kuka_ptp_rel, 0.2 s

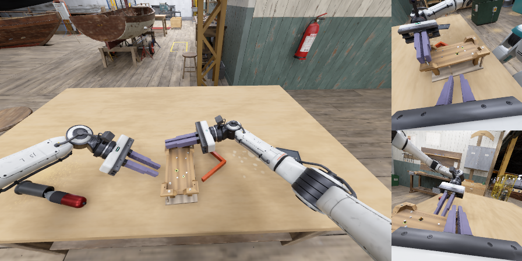R joints 51 14 -55 55 -47 69 -97, 511 89 871, -17 98 -9, 98 18 5, 6. L joints 53 56 -67 94 -62 63 -76, 441 140 804, -7 -76 -64, -100 9 0, 20. Torso joints 299. Base. Camera 153 -3 1273, 73 -2 -68, -3 -100 0

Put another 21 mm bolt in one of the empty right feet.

R: PTP_REL {A1 -0.05, A2 -0.07, A3 -0.01, A4 -0.19, A5 0.00, A6 0.06, A7 -0.17}
R: GRIP(0.0)
